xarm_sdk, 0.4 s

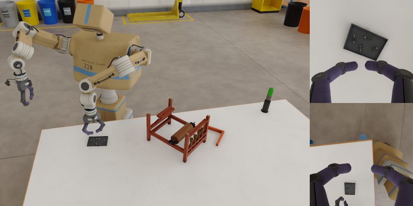R 470 -220 248, -1 0 -100, -93 -37 0, 35, tips 0 -27 130, 0 25 131. L 428 131 84, -1 0 -100, -72 69 1, 12, tips 0 15 130, 0 -14 130. Base. Camera 1318 775 1006, -79 -26 -56, -31 95 1
right.set_servo_cartesian([470.1, -220.0, 247.8, 179.7, 0.3, -68.1])
right.set_gripper_position(239)
right.move_thumb(0.0, -26.6, 130.3)
right.move_index(0.0, 25.4, 130.9)
left.set_servo_cartesian([427.5, 131.1, 84.0, 179.6, -0.3, -134.0])
left.set_gripper_position(81)
left.move_thumb(0.0, 14.6, 130.1)
left.move_index(0.0, -14.0, 130.5)
base.move(0.0, 0.0, 0.0)

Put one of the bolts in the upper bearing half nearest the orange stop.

right.set_servo_cartesian([470.1, -220.0, 247.7, 179.7, 0.3, -68.1])
right.move_index(0.0, 25.0, 130.8)
left.set_servo_cartesian([427.8, 129.4, 30.6, 180.0, -0.2, -134.1])
left.set_gripper_position(82)
left.move_thumb(0.0, 15.2, 130.0)
left.move_index(0.0, -14.2, 130.6)
